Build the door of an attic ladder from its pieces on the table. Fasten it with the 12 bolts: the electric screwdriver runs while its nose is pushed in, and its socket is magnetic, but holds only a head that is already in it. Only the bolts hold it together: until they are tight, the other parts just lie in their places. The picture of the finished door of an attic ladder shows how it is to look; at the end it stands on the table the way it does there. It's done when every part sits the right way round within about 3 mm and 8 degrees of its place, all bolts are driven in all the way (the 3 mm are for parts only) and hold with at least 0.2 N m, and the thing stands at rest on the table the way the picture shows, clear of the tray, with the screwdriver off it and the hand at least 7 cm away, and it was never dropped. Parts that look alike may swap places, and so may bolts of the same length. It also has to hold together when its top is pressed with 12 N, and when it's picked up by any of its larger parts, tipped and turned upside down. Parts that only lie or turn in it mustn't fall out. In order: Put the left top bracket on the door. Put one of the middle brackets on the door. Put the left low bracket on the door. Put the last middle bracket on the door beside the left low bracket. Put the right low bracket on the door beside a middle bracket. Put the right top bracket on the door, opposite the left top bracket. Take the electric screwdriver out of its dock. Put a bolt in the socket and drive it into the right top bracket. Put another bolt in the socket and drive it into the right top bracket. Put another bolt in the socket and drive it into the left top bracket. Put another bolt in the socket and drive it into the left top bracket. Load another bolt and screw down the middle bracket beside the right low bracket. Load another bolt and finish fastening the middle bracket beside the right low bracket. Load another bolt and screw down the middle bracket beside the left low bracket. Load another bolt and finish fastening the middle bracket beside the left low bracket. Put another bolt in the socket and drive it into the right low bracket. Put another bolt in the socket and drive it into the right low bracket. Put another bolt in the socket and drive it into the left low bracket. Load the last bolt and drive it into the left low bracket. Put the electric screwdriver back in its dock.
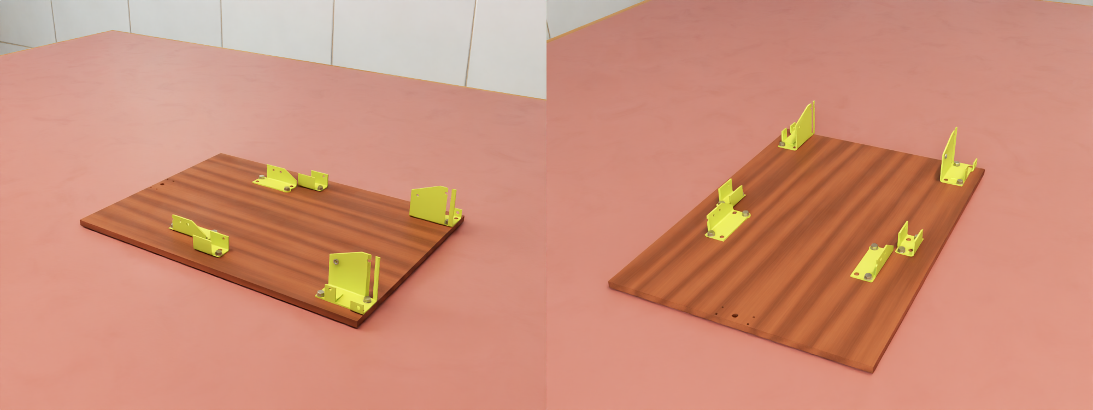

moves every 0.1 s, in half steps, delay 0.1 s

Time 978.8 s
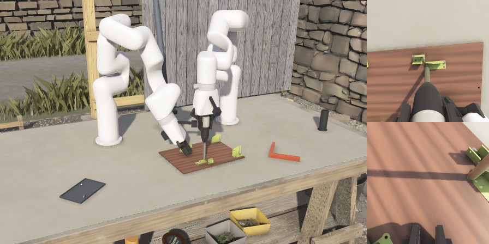C521 R510682644553585495490500400016e438551674 L528647628499600499409499459034e556554727

hold
L503514504
hold
hold
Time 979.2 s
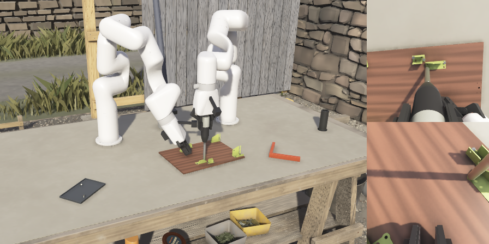C521 R510682644553585495490500400016e438551674 L528648628499600499409499459034e556554727

hold
R496512503 L500514504
hold
hold
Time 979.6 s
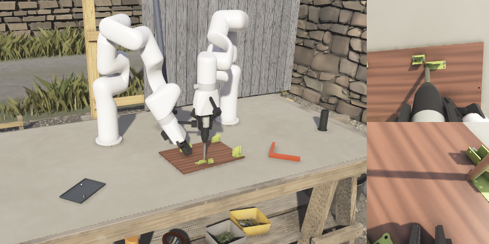C521 R510682644553584495490500400016e438551674 L528648628499600499409499459034e556554727

hold
L503514504
hold
hold
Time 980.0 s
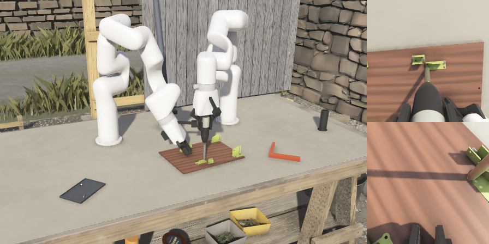C521 R510682644553584495490500400016e438551674 L528648628499600499409499459034e556554727

L500514504
hold
hold
hold
